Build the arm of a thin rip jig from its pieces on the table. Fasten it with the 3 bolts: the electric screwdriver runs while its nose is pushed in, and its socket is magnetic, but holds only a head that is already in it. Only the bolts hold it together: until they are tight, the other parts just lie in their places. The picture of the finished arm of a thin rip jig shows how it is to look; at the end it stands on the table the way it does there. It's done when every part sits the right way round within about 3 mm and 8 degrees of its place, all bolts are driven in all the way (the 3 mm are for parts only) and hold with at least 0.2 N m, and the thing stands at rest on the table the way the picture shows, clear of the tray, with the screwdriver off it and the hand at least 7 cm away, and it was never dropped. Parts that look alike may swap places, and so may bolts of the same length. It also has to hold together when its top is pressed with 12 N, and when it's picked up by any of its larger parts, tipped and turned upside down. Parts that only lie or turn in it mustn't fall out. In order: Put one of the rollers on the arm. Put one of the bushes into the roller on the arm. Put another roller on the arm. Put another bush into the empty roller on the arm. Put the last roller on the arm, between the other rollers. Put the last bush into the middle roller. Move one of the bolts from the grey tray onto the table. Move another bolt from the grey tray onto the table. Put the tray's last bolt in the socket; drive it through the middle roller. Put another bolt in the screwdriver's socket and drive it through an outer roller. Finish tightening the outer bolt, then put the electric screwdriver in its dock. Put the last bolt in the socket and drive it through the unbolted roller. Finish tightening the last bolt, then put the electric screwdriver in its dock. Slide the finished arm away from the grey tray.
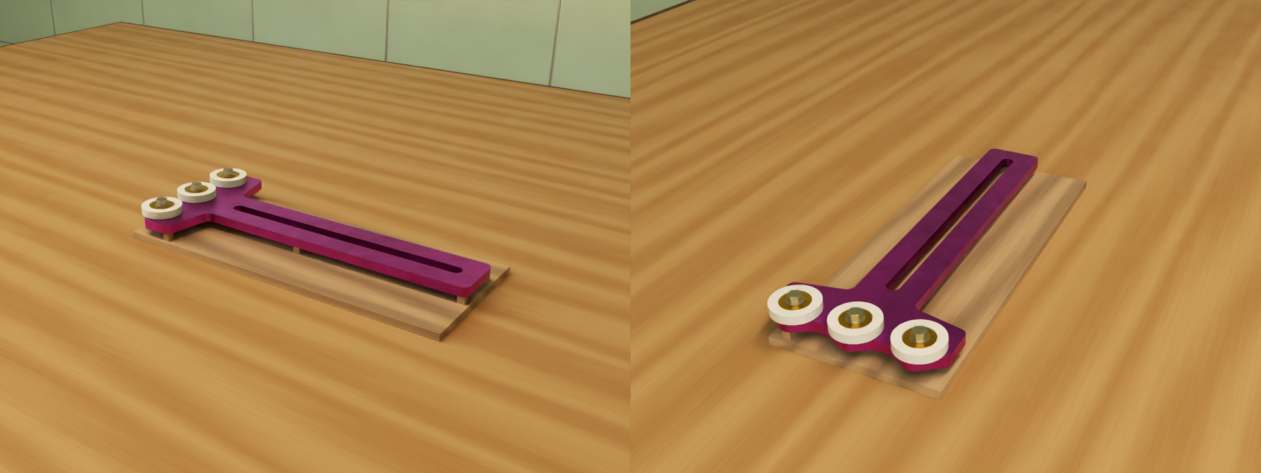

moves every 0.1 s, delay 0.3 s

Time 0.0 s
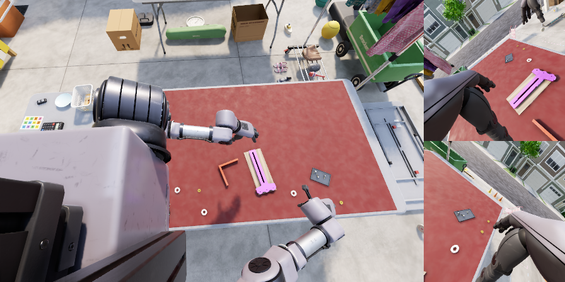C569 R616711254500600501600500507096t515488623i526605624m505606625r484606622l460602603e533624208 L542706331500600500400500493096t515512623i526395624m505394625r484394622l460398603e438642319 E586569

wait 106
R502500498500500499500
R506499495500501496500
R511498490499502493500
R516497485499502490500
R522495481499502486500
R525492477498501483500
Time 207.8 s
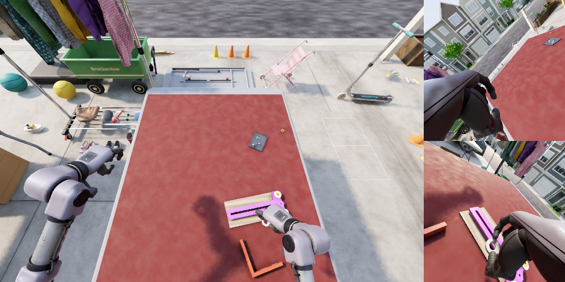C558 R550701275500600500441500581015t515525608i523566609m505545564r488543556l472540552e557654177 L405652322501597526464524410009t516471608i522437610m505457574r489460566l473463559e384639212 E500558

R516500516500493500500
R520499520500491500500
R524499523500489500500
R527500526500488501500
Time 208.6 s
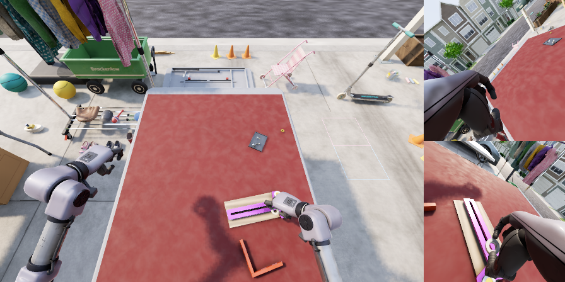C558 R564701288499600500425499566015t515525608i523566609m505545564r488543556l472540552e579652193 L405652322500597526464524410009t516471608i522437610m505457574r489460566l473463559e384639212 E500558

R511500512500494500500
R507500507500496500500
R504500504
hold
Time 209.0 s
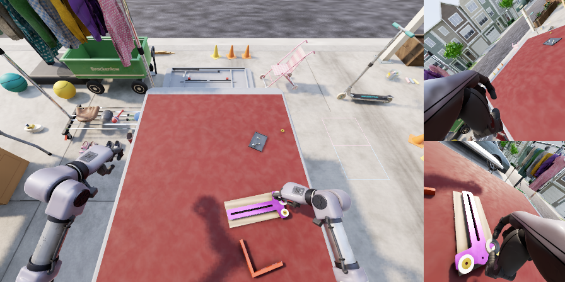C558 R573701296499600500416499555015t515525608i523566609m505545564r488543556l472540552e587649205 L405652322500597526464524410009t516471608i522437610m505457574r489460566l473463559e384639212 E500558

hold
hold
hold
hold
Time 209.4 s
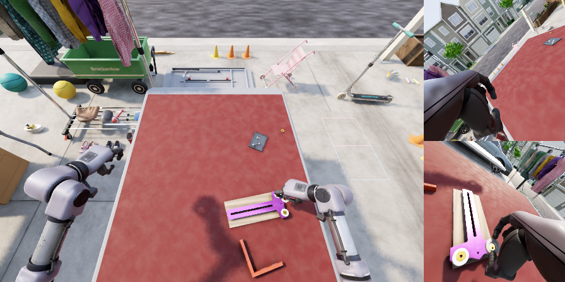C558 R576701298499600500415499552015t515525608i523566609m505545564r488543556l472540552e588648209 L405652322501597526464524410009t516471608i522437610m505457574r489460566l473463559e384639212 E500558

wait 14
R500501500
R500505499499500500500
R499510497497500501500
R499516496496499502500
R499519496496500502500
R500518496497500502500
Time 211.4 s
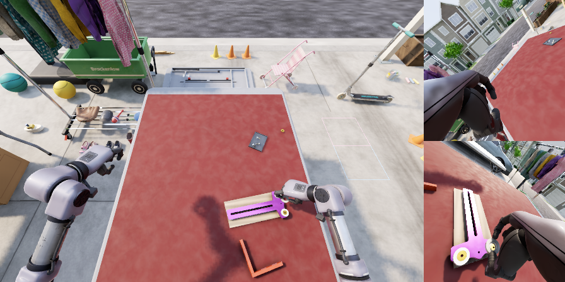C558 R576703298499600499415500552015t515525608i523566609m505545564r488543556l472540552e588648209 L405652322500597526464524410009t516471608i522437610m505457574r489460566l473463559e384639212 E500558

R500516497498500502500
R500512499
R500508500499500500500
R500505500
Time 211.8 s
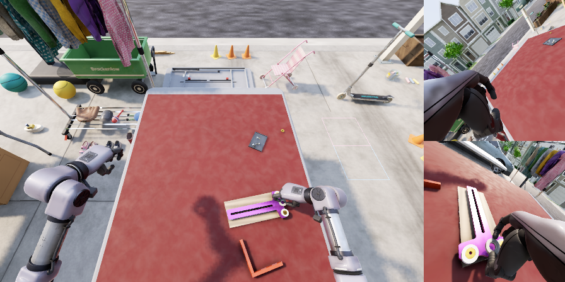C558 R575711296495600493414499552015t515525608i523566609m505545564r488543556l472540552e585649211 L405652322500597526464524410009t516471608i522437610m505457574r489460566l473463559e384639212 E500558

R500502500
hold
hold
hold
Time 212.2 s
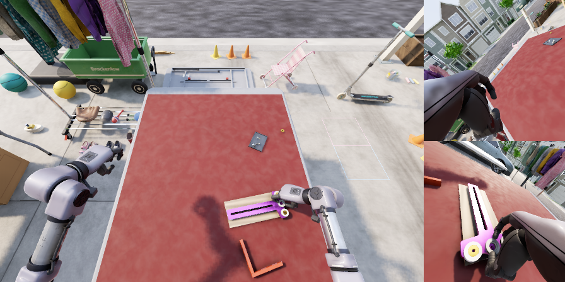C558 R575714296495600492414500552015t515525608i523566609m505545564r488543556l472540552e584650213 L405652322500597526464524410009t516471608i522437610m505457574r489460566l473463559e384639212 E500558

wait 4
Rt501503499i500496499
Rt500501500i500498500
Rt500499500i500501500
hold
Rt500499500
Rt500499500i500503500m500499503r500499503l500499502
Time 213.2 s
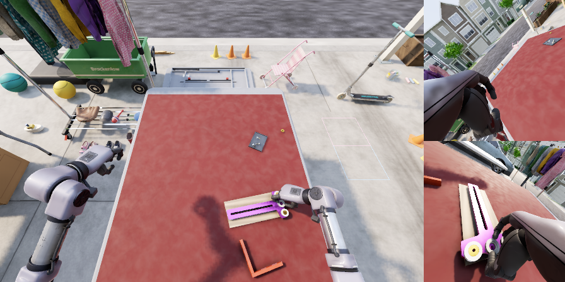C558 R575714296495600492414500552015t515525609i523566610m505545564r488543556l472540552e584650213 L405652322500597526464524410009t516471608i522437610m505457574r489460566l473463559e384639212 E500558

Rm500500506r500499505l501498505
R500501500m500500506r500499505l501498506
R500503500m500500506r500499505
R500503500m500499505r500499505l500500503
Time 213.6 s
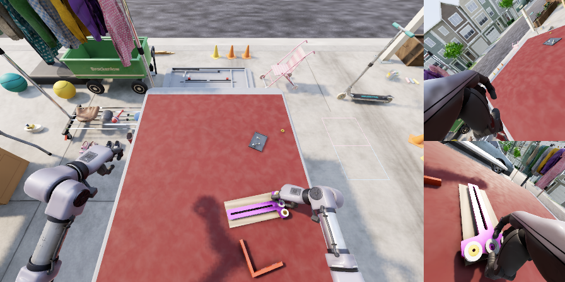C558 R575714296495600492414500552018t515524608i523568610m505544565r488542558l472539553e584650213 L405652322500597526464524410009t516471608i522437610m505457574r489460566l473463559e384639212 E500558

Rr500499504l500500502
hold
Rt500499500i500501500
Rt500497500i500504500
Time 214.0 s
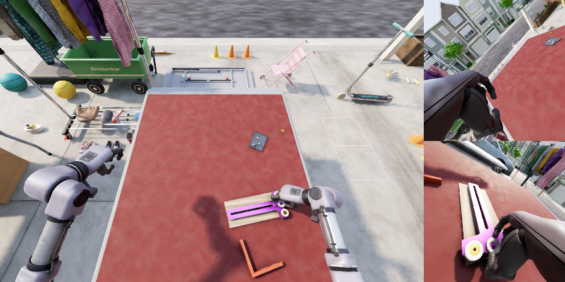C558 R575715296495600492414500552018t515523608i523569610m505544573r489541564l473538559e583650213 L405652322500597526464524410009t516471608i522437610m505457574r489460566l473463559e384639212 E500558

Rt500497500
R500501500
hold
hold
hold
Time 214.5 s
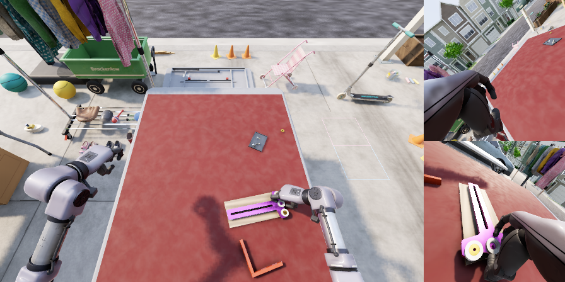C558 R575715296495600492414500552023t515520608i523573610m505543574r489540566l473538559e583650213 L405652322501597526464524410009t516471608i522437610m505457574r489460566l473463559e384639212 E500558

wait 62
R500499500
R500497500
R501495501
R502493502500501500500
R505491506501503499500
R509490510501505499500
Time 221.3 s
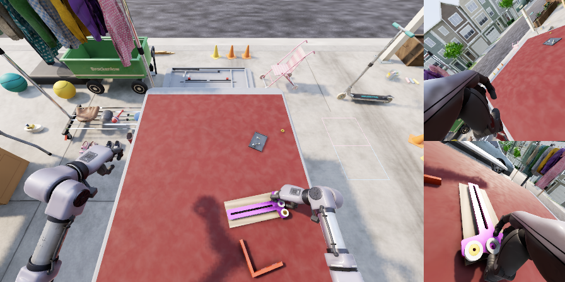C558 R575714296495600492414500552023t515520608i523573610m505543574r489540566l473538559e583650213 L405652322500597526464524410009t516471608i522437610m505457574r489460566l473463559e384639212 E500558

R513489516501507500500
R518488521501508499500
R522488525501510498500t500504500i499497500
R526490530502513498500t500505500i499495500
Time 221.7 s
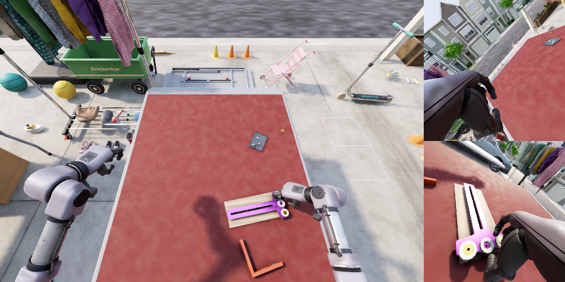C558 R577711298496600493417500555023t515520608i523573610m505543574r489540566l473538559e585649213 L405652322501597526464524410009t516471608i522437610m505457574r489460566l473463559e384639212 E500558

R528491533502515499500t500503500i500498500
R529491534502515498500t501504499i500496499r500500499l500500499
R528492531502514498500t501510497i499491496m500500497r500500497l500500497
R525494527502512498500t502516494i499485492
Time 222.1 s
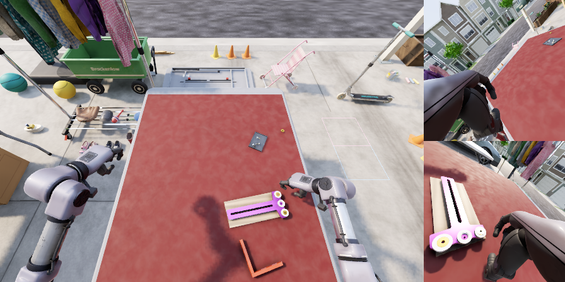C558 R587706309497600496426500568019t515523608i523570610m505543574r489540566l473538559e589646220 L405652322500597526464524410009t516471608i522437610m505457574r489460566l473463559e384639212 E500558

R520495523502510498500t501515495i499487494m500500497r500500497l500500498
R515496519501508498500t499492503i501507504m500500503r500500503l500500503
R511497514501506499500i501512507l500500503
R508498510501504499500
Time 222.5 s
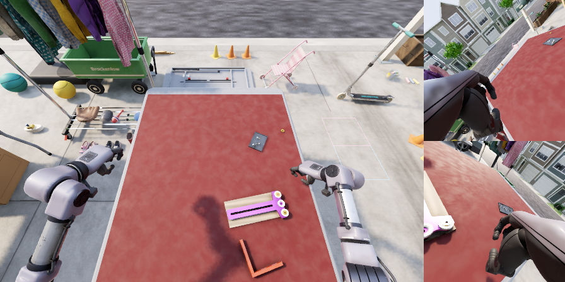C558 R599702323498600498442500581004t516533605i522560605m505544571r489540563l473538557e590642230 L405652322500597526464524410009t516471608i522437610m505457574r489460566l473463559e384640212 E500558

R505499505
R501500502500501499500
R500500500
hold
